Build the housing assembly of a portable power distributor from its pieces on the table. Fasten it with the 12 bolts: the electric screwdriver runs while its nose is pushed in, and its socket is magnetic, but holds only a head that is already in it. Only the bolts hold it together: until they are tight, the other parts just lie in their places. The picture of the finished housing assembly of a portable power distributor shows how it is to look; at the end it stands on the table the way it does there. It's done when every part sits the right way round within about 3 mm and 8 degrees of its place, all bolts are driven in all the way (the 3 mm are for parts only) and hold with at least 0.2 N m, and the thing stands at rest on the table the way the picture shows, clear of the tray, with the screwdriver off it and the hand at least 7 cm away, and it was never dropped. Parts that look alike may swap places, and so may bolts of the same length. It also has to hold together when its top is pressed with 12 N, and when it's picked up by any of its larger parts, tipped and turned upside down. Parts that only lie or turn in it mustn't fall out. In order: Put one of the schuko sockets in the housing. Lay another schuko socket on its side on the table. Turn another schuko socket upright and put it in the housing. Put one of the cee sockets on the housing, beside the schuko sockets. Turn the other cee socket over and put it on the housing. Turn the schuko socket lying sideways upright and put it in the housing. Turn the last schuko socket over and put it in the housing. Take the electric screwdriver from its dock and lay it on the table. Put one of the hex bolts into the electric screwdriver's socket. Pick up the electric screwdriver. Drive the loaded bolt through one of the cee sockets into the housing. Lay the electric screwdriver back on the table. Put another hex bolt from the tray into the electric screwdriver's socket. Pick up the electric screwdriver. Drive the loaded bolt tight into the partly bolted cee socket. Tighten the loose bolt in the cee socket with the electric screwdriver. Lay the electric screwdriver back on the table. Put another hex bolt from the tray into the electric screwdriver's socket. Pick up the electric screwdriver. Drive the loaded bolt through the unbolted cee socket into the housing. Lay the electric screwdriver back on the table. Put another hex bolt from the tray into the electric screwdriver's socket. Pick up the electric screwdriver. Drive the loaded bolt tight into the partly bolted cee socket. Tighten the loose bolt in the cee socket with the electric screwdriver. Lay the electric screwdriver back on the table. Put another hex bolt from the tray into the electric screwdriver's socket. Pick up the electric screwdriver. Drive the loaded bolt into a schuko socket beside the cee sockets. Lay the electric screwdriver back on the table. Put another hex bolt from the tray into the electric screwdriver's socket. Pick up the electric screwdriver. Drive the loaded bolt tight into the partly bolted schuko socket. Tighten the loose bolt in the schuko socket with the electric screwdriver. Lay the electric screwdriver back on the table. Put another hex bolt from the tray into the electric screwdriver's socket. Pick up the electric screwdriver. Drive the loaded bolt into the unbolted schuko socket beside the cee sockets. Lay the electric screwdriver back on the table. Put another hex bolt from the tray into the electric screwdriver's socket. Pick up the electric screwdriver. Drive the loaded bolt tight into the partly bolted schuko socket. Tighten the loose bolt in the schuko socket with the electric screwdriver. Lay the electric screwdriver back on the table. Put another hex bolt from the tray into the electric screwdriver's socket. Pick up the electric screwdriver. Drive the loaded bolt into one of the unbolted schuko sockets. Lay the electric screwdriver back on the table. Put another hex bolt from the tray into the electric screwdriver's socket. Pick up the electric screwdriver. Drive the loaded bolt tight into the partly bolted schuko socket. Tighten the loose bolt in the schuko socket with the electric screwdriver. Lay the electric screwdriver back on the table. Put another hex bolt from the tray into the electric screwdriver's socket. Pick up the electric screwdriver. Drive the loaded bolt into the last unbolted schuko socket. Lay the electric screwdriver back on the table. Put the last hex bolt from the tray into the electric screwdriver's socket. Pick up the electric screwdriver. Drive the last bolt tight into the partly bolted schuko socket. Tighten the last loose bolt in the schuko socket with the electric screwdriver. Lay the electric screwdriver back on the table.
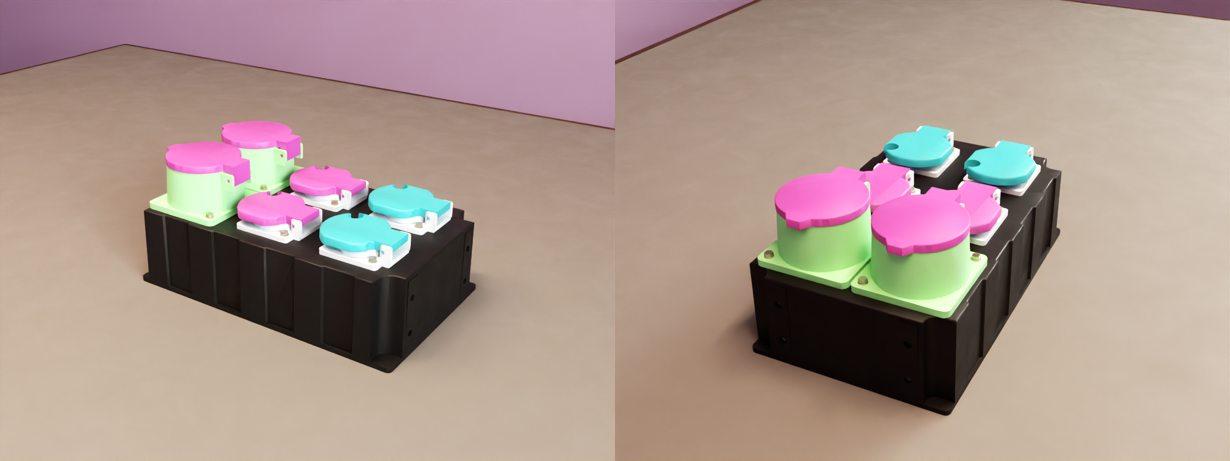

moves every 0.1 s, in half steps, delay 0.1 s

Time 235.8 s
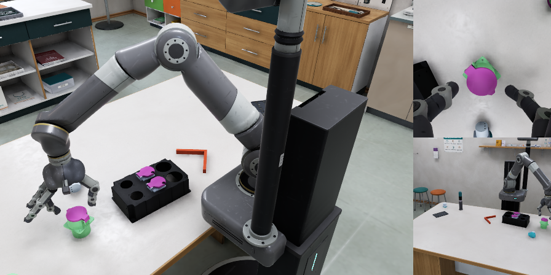C535 R398699441500600500406500466080t500447676i530624657m500550678r470622659e480578456

R497538500
R500528500
R500516500
R500506500
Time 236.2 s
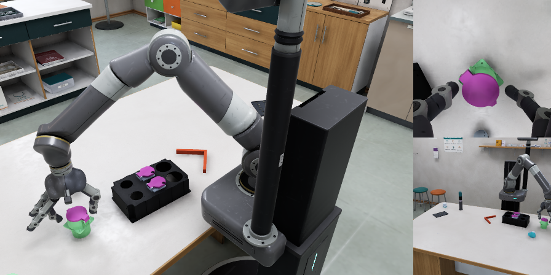C535 R398708440500600500406500466080t500447676i530624657m500550678r470622659e476581456

hold
hold
Rt500502500m500498500r500503497
Rt500510500m500490500
Rt500512500m500488500
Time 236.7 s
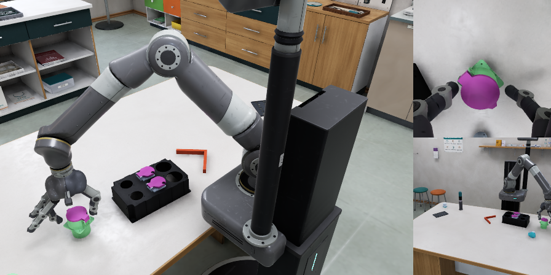C535 R398708440500600500406500466080t500447676i530624657m500550678r470622659e476581456

Rt500512500m500488500r500503497
Rt500501500m500499500
Rt500504499i500499501m500494498r500502498
Rt500511498i500495504m500482496r500499501
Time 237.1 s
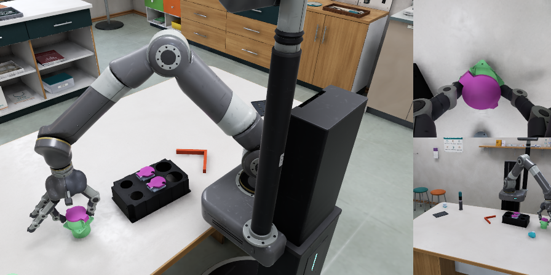C535 R398708441500600500406500466060t500456676i530624657m500539678r470620661e476581456

Rt500518496i500492507m500473492r500495504
Rt500518496i500493506m500475493r500493505
Rt500522495i500492506m500472492r500492506
Ri500491506r500492505
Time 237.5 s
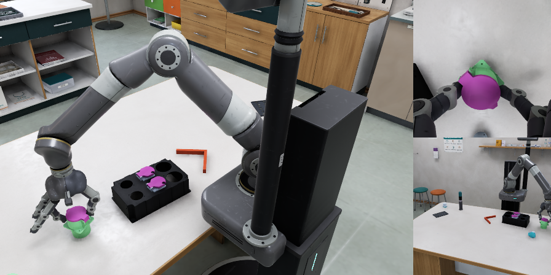C535 R398708441500600500406500466057t500457676i530617664m500537677r470614666e476581456

Ri500493505r500492505
Ri500492505r500493504
Ri500492505r500492504
Ri500494503m500471492r500493504
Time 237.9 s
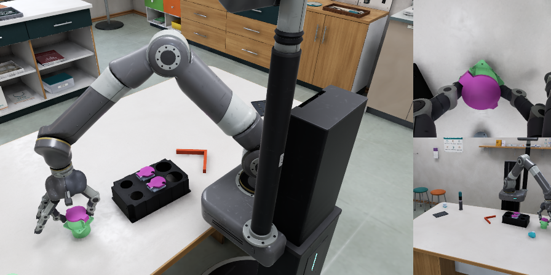C535 R398708441500600500406500466056t500458676i530607671m500537677r470605671e476581456

Ri500495502r500493503
Ri500496502r500494503
Ri500495503
Ri500494503r500497501
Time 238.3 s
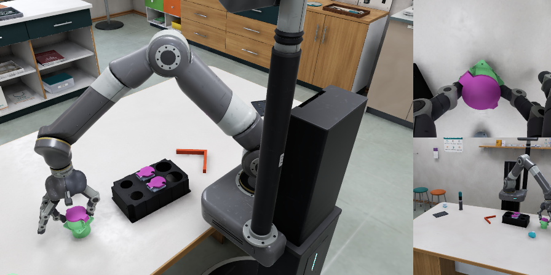C535 R398708441500600500406500466056t500458676i530600674m500537677r470597675e476581456

Ri500497501
hold
Ri500499500
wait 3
R500494500
R502484501
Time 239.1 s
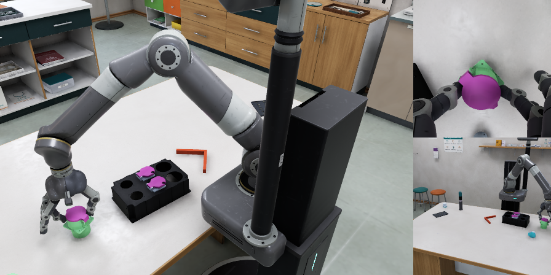C535 R398708441500600500406500466056t500458676i530595676m500537677r470594676e476581456

R505468504500504500500
R509446508500508500500
R516432516500514500500
R525424529500524497500
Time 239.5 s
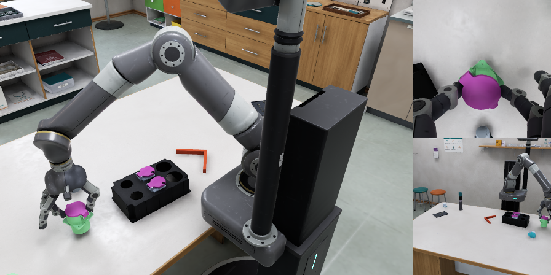C535 R398702441500600500405500468056t500458676i530595676m500538678r470594676e480578456

R535426542500534494500
R547436553500544494500
R560452563501552493500
R569470571499560492500
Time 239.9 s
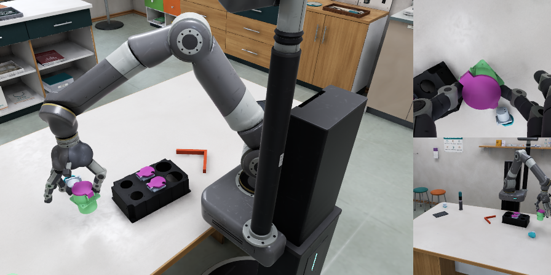C535 R406686450502600500400502493056t500458676i530595676m500538678r470594676e491570456

R570482575499564492500
R572486579499566492500
R574488577496566492500
R574494577495566493500
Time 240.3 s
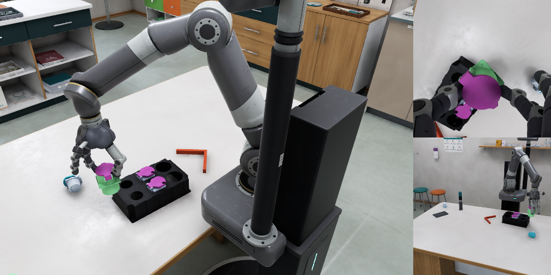C535 R423681468507600496411508545056t500458676i530595676m500538678r470594676e505564459

R575500579495568493500
R575500579495568493500
R574498580495566493500
R571494578494566495500
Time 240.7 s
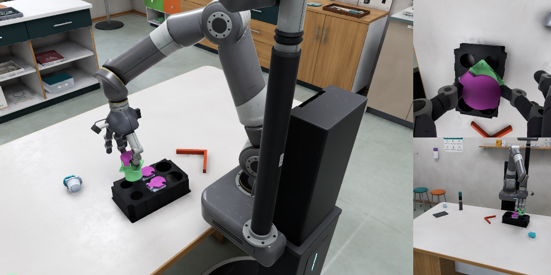C535 R440681485507599488446514583056t500458676i530595676m500538678r470594676e514561461

R569494573494564498500
R567500569494560498500
R560504563494554498500
R546510551497542497500
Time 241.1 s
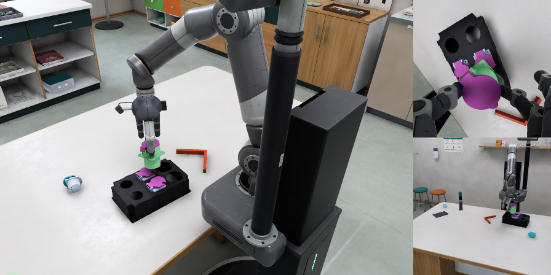C535 R454681501501598481491519598056t500458676i530595676m500538678r470594676e519560463

R532514537498528499500
R517514520498514499500
R507510511500506500500
hold
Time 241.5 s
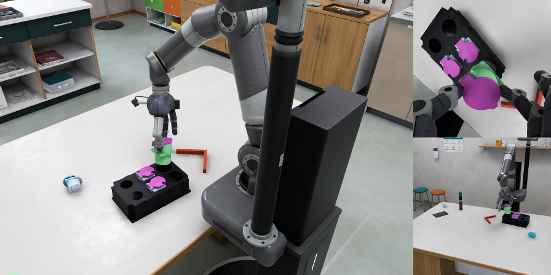C535 R460684508498598479509521597055t500459675i530595676m500538678r470594676e519560465

hold
hold
hold
hold
hold
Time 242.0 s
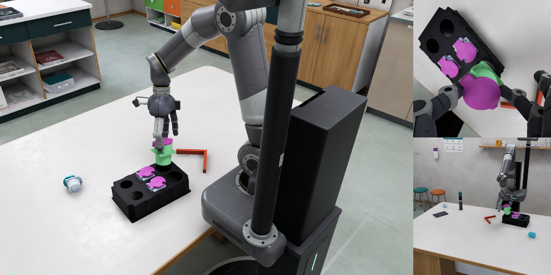C535 R460684508498598480510521597055t500459675i530595676m500538678r470594676e519560465

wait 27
Rm500470491
hold
hold
hold
R501506498500500503500
R500516497500500506500
R500518500
R500514500
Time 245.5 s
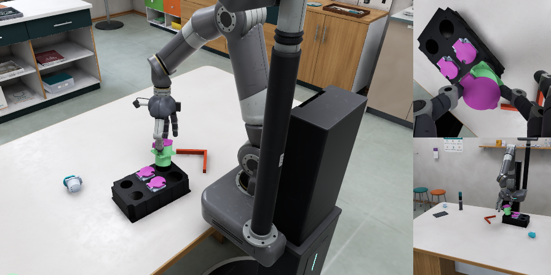C535 R460686508496598480509521597055t500459675i530595676m500538678r470594676e519560465

R500508500
hold
hold
hold
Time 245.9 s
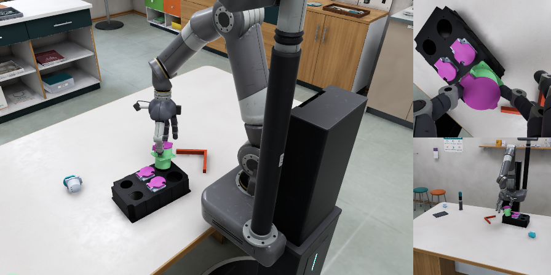C535 R460688508496598480509521597055t500459675i530595676m500538678r470594676e518560466

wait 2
R500500500
R501502498
R500506497
R498506499
R500506500
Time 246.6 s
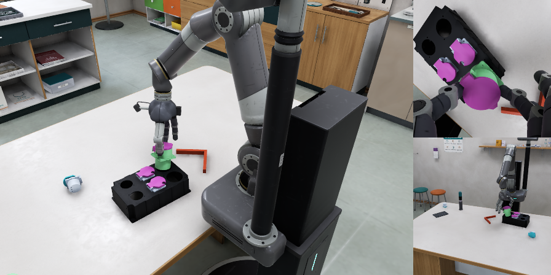C535 R460690508496598480509520597055t500459675i530595676m500538678r470594676e518561466

R502502504
R500500506502500501500
R499498504504500501500
R500498500506500500500
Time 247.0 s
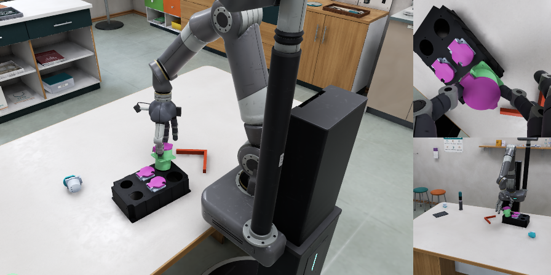C535 R460690508495598481509520598055t500459675i530595676m500538678r470594676e517561467

R501500493510500498500
R501502490514500499500
R501502490514500499500
R501502490514500499500
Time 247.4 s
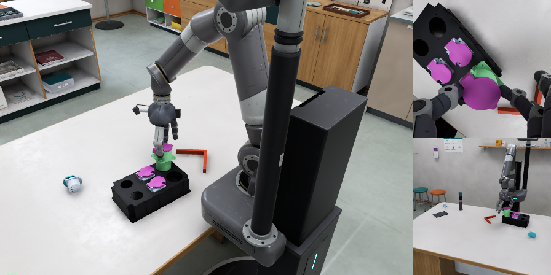C535 R460691507496599490509510599055t500459675i530595676m500538678r470594676e520560463

R499502492513500500500
R498504490511500499500
R498506493508500499500
R500506494506500500500
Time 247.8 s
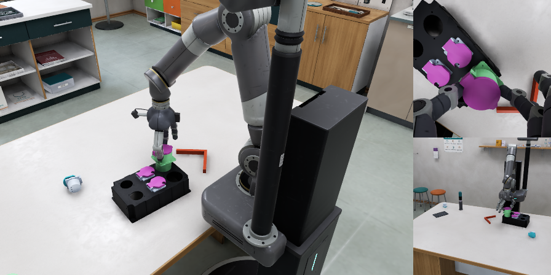C535 R460692505497600498510502600055t500459675i530595676m500537678r470594676e521559461

R500506494503500500500
R500504497503500500500
hold
R501498498
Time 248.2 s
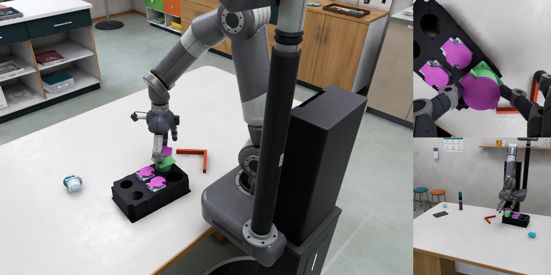C535 R460693505497600501510500600055t500459675i530595676m500537678r470594676e521559460

hold
hold
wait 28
R498500499501500498500
R494504498504498493500
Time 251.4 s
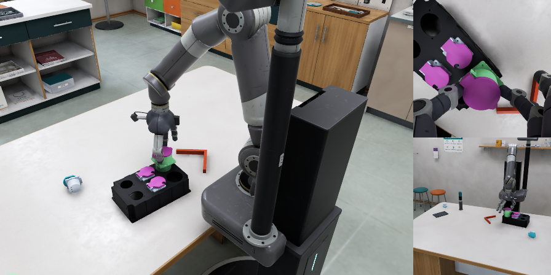C535 R460693504497600500510500600055t500459675i530595676m500537678r470594676e521559460

R494510498503498490500
R496518499502500491500
R497524500501500496500
R500524500
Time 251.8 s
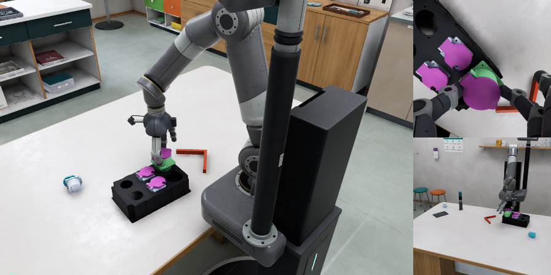C535 R459696504503600502509497600055t500459675i530595676m500537678r470594676e517560461

R500520500
R500514500
hold
R500500500
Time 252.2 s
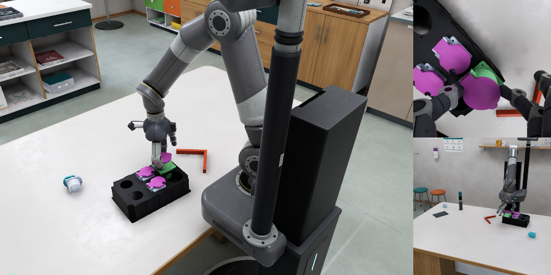C535 R459701504504600503509497600055t500459675i530595676m500537678r470594676e513561463

hold
R500500500
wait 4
Rt500516497m500476494
Rt500506499m500490498
R501498498t500499500m500501500
Rt500498500m500502500
R500498500t500497500m500502500
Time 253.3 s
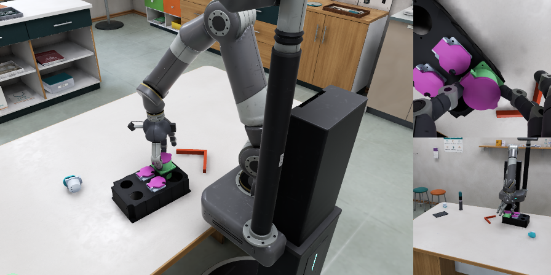C535 R459701504504600503509497600058t500458676i530595676m500539678r470594676e513561463

R500492500t500496500m500503500
R500482500t500496500i500513493m500504500r500513493
R500464500i500520489r500520489
R502450501t500499500i500520488
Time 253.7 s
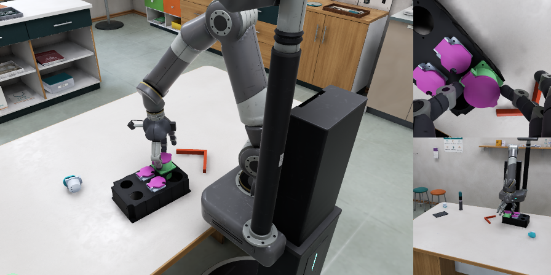C535 R459698504504600503509497600066t500454676i530601673m500543678r470601673e516560461

R500452500i500516488r500514491
R500462500i500511491r500512491
R499478502r500510492
Ri500504497
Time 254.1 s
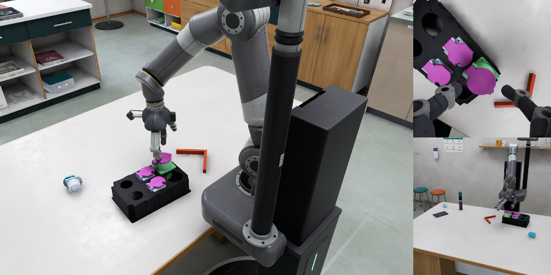C535 R459689504503600503509497600068t500453676i530620660m500544678r470618662e521559459

R500500500
Ri500501499
hold
hold
hold
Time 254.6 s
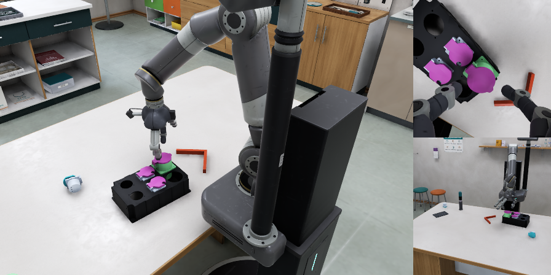C535 R459688504504600503509497600068t500453676i530624657m500544678r470624657e522559459

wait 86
R497500495502498501500t500496500m500504500
R490502487500494503500
R479502472500488506500
R466502456501480511500
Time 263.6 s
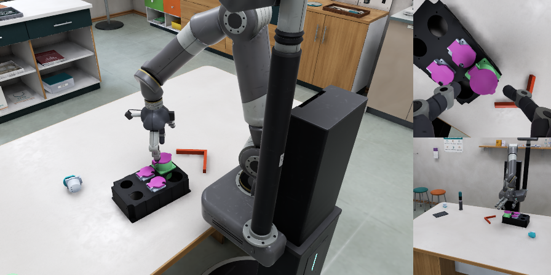C535 R457688502502600503505497600073t500451676i530624657m500547678r470624657e522559458

R455502442501472517500
R445502428500466518500
R443504421499464520500
R443506421496462523500
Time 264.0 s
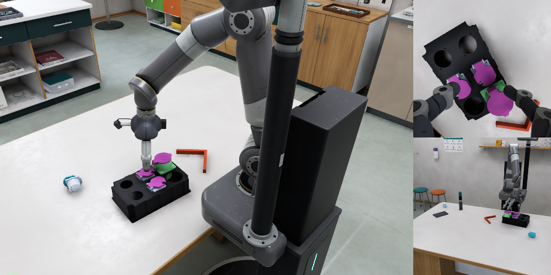C535 R446689488490599503483495598075t500450676i530624657m500548678r470624657e524558456

R442508420494462523500
R436508418494462523500
R434508416492464522500
R436506418490464521500
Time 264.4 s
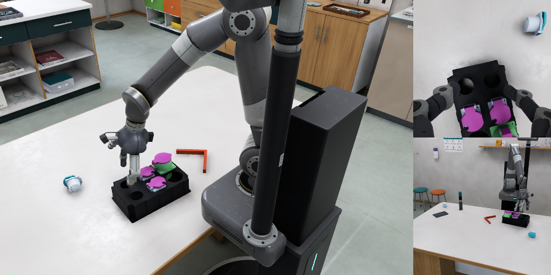C535 R432691470474596494457494590075t500450676i530624657m500548678r470624657e522558454

R436504420488462521500
R435504419486462520500
R437506419486462520500
R439506417485462518500
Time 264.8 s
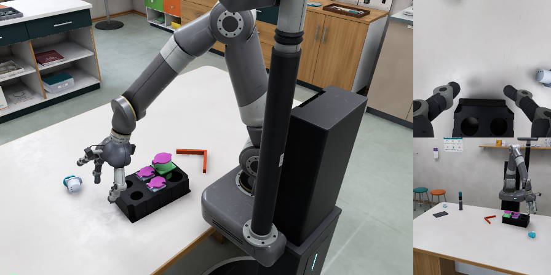C535 R418692451465591478434493575075t500450676i530624657m500548678r470624657e515560457

R439508420483462517500
R436508423482462516500
R435508425480462515500e429540545
R433506421478464513500
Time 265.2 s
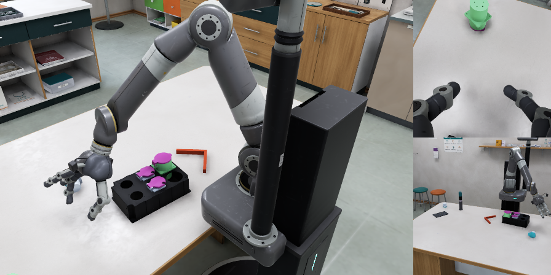C535 R405693433465583457416492553075t500450676i530624657m500548678r470624657e502566464

R433506418478464513500
R432506422477462512500
R434508424477462509500
R434510424478464508500
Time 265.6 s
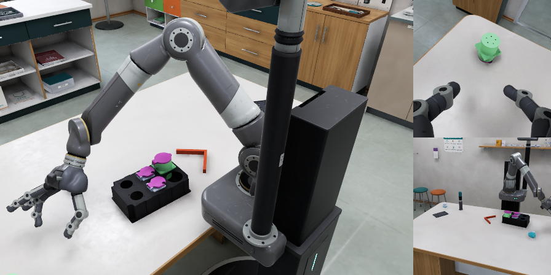C535 R391695415474573436404491528075t500450676i530624657m500548678r470624657e485578472

R436512423479464506500
R438512425478466505500
R447518435480472502500
R460528451486480501500
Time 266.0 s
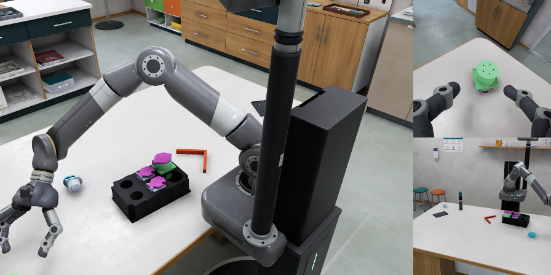C535 R377697398492561421401490503075t500450676i530624657m500548678r470624657e465598474

R473534470490488502500
R486538486495494503500
R497532495
R500522500499500502500
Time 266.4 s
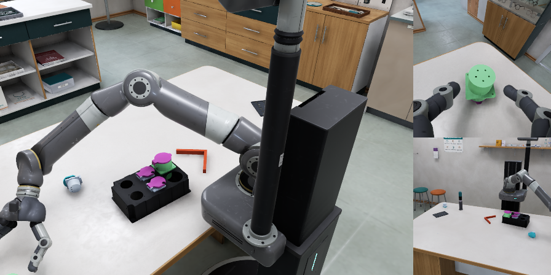C535 R373704392499557418401489494075t500450676i530624657m500548678r470624657e455613472

R502510501
R502504501
hold
hold
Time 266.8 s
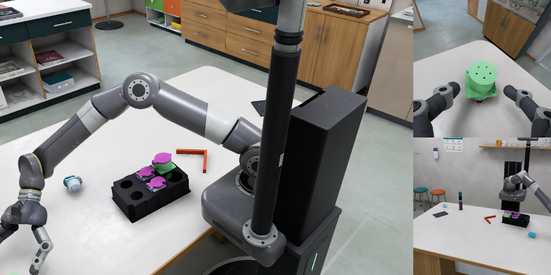C535 R373707392498556417401488494075t500450676i530624657m500548678r470624657e455616472

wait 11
R501504496
R500508487
R499516476
R499522470
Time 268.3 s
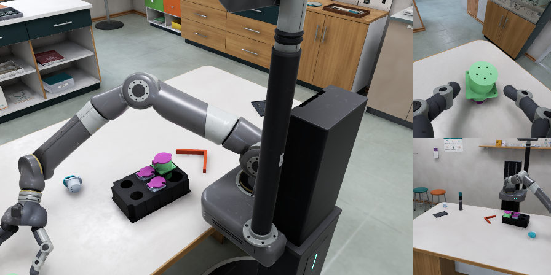C535 R373707391498556417401488494075t500450676i530624657m500548678r470624657e454616472

R499522467
R500518469
R500514479500502500500
R500508487
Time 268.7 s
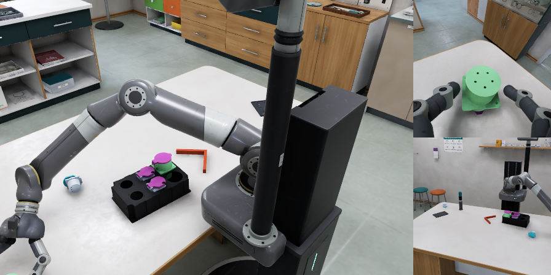C535 R373712384499556417401489494075t500450676i530624657m500548678r470624657e452620468

R501502493
R500500497500500500500
hold
hold
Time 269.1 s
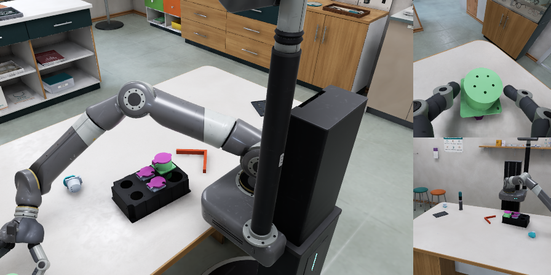C535 R373713382498556417401489495075t500450676i530624657m500548678r470624657e451620468

Rt500502500m500498500
Rt500510500m500490500
Rt500512500m500488500
Rt500512500m500488500
Rt500501500m500499500
